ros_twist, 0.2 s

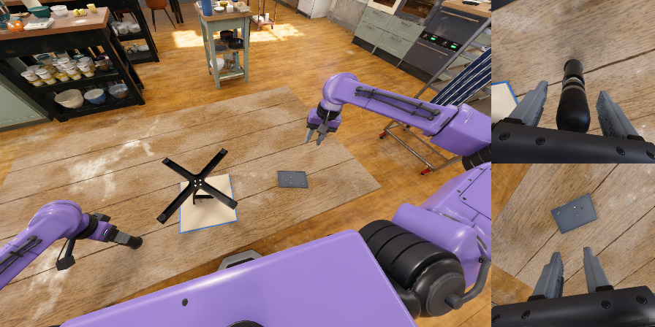R 460 -381 285, 1 0 -100, 50 86 1, 31. L 344 390 140, -1 0 -100, 42 91 0, 72. Base. Camera 119 -19 753, 54 -15 -83, -27 -96 0

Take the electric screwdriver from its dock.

right_twist: {linear: {x: 0.000, y: 0.000, z: 0.000}, angular: {x: 0.00, y: 0.00, z: 0.00}}
right_gripper: {position: 0.031}
left_twist: {linear: {x: -0.001, y: -0.004, z: -0.017}, angular: {x: 0.00, y: 0.00, z: 0.00}}
left_gripper: {position: 0.072}
cmd_vel: {linear: {x: 0.000, y: 0.000}, angular: {z: 0.00}}
